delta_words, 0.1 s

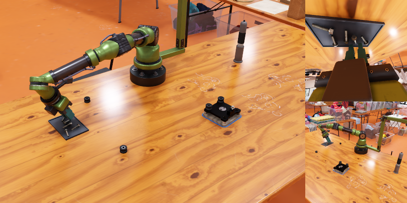R -314 782 1112, 26 87 42, -85 0 53, 13. Camera 815, 1 54 84, 100 -1 0

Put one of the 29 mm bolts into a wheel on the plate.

R down 5
